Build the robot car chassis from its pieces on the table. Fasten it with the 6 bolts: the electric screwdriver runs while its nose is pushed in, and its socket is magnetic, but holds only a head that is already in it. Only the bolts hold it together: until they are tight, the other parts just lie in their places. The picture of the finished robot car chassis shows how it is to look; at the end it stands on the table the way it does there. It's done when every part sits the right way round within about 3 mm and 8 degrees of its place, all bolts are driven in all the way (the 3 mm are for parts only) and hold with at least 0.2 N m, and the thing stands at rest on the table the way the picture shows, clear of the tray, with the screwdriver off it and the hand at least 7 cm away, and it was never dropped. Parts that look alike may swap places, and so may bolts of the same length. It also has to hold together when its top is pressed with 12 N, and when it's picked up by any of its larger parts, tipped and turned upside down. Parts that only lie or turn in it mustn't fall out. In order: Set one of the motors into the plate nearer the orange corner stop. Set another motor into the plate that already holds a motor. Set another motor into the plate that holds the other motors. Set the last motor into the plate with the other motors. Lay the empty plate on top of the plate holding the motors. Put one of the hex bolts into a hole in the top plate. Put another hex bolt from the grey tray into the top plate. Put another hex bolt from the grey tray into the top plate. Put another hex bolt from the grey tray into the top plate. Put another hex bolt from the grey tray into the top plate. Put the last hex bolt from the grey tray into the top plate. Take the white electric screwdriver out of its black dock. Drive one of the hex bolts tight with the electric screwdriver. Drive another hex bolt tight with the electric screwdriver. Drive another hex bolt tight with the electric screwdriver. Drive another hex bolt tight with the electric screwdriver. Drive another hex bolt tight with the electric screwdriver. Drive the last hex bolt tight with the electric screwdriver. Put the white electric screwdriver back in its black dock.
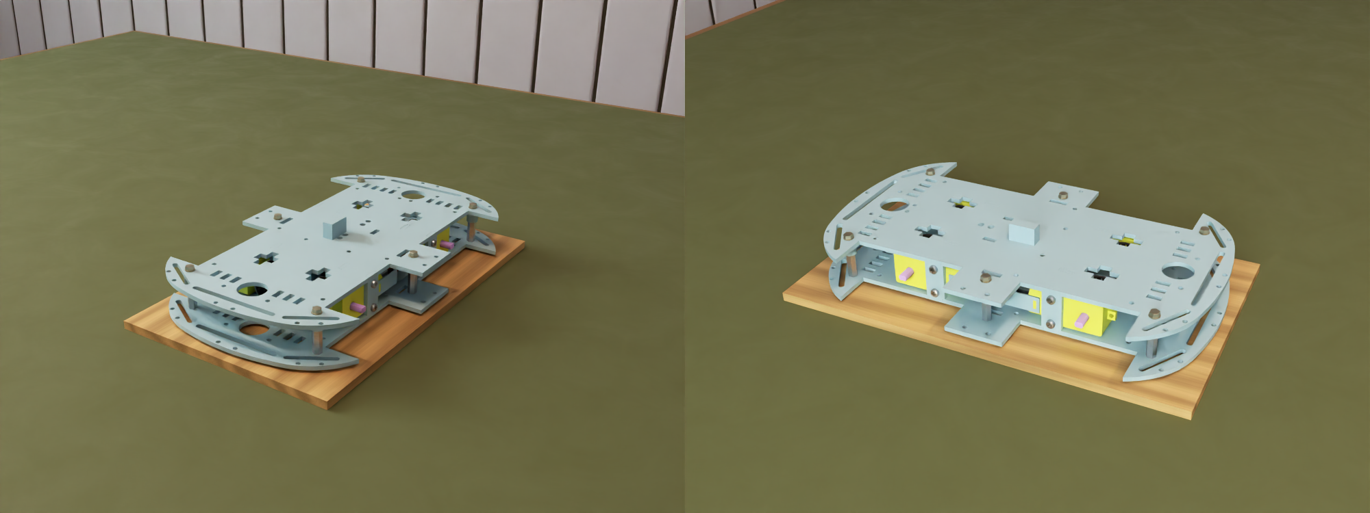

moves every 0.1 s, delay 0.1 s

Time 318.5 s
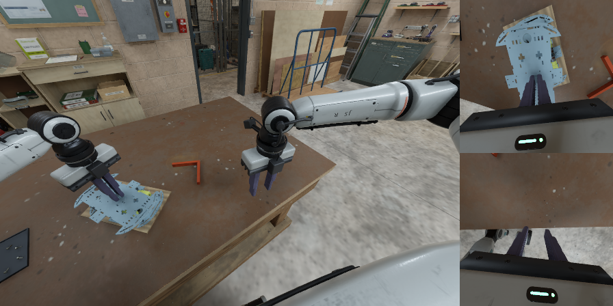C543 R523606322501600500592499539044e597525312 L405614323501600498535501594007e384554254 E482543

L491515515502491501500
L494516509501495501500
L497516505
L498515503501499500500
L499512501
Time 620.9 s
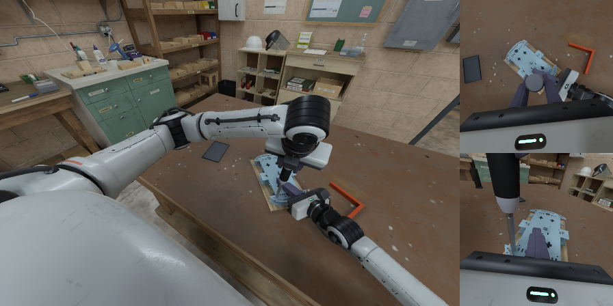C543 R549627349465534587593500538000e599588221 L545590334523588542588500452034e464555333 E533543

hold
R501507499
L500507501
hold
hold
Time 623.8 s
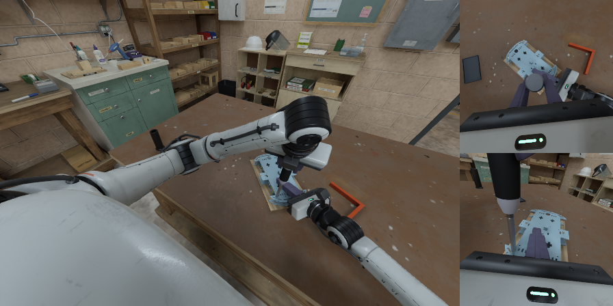C543 R549627349465534587593500538000e599588221 L545591334523588542588500452034e469571326 E533543

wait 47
L500504501
L500497500e498491505
L500490501e498483509
L499486503e498483508
L497484510e495481509
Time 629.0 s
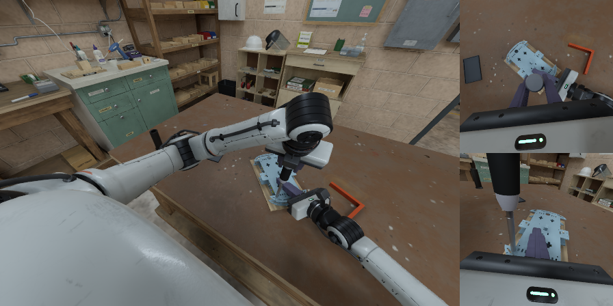C543 R549626348465534587593500538000e599588221 L545588334523588541588499452034e469565328 E533543

L494491522e484478513
L490495533e474475515
L489494540499501500500e471471515
L490495540e475477510
L491497533500500500500
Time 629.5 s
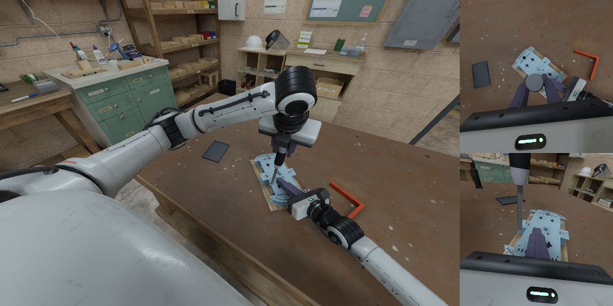C543 R549626349465534587593500538000e599588221 L541583350523589540587500451034e456552335 E533543

L494502523
L497508513
L499510505
hold
hold
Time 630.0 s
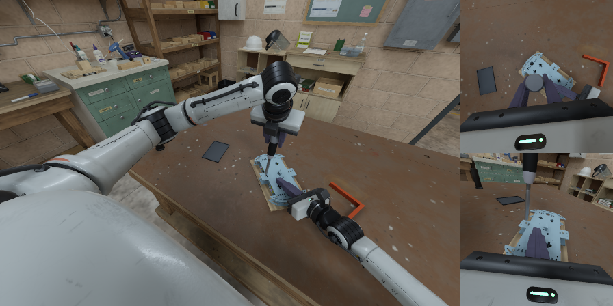C543 R549627348465534587593500538000e599588221 L538586358523589540587500451034e453554335 E533543

hold
hold
hold
hold
hold
hold
hold
hold
hold
L500500501
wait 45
L500500500
L500503501
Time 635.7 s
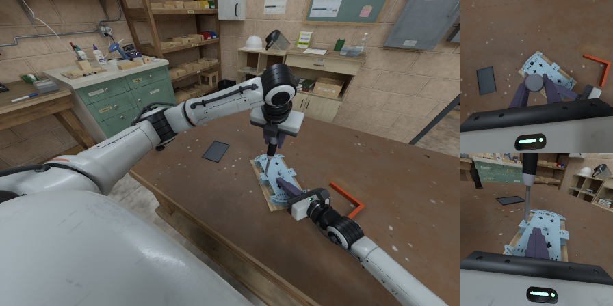C543 R549627348465534587593500538000e599588221 L538587358523588541587500451034e453554336 E533543

L500504502
hold
hold
L501500499
L502500500
L501499501
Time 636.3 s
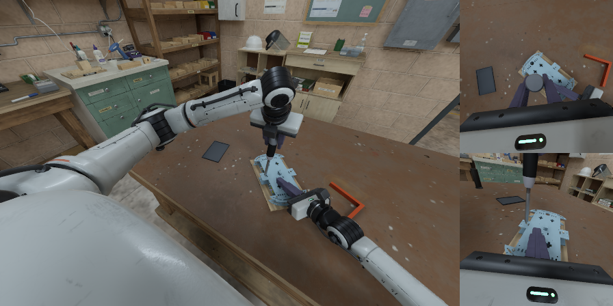C543 R549627348465534587593500538000e599588221 L539588359523588541587500451034e453554335 E533543

L500499502
L498500502
L498500501
L498500499
L499500497
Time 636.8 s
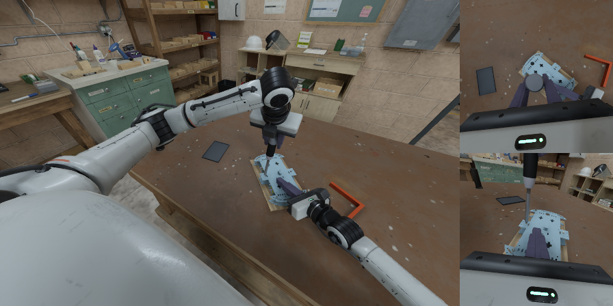C543 R549627348465534587593500538000e599588221 L538588359523588541587500451034e452555335 E533543

L500500497
L501500498
L503501499
L504501501
L503501502
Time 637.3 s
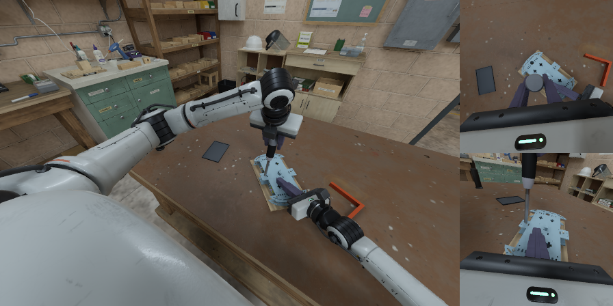C543 R549627349465534587593500538000e599588221 L539588358523588541587500451034e453555335 E533543

L501501503
L499500504500500500500
L498499503
L496499502
R501506499 L497500499
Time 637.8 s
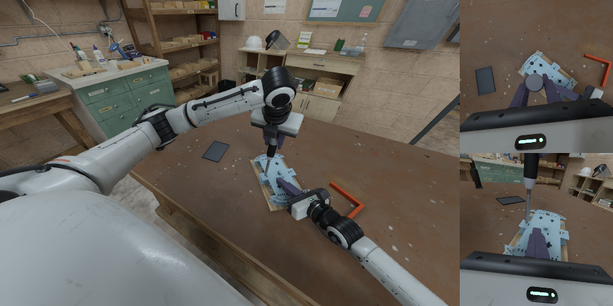C543 R549627348465534587593500538000e599588221 L538588360523589540587500451034e453555335 E533543

L500500498
L502500498
L502500499
hold
hold
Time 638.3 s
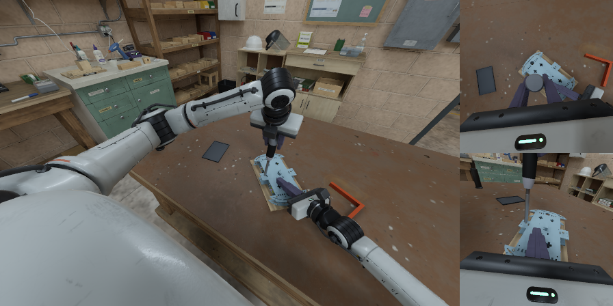C543 R549627349465534587593500538000e599588221 L538588359522589541587500451034e453555335 E533543

hold
Le516537487
hold
hold
hold
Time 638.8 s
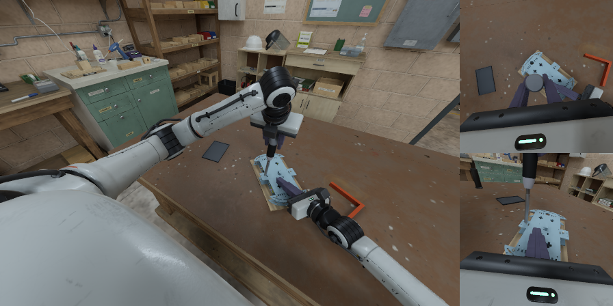C543 R549627349465534587593500538000e599588221 L538588359522589540587500451034e457564332 E533543

hold
hold
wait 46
L501499500
hold
hold
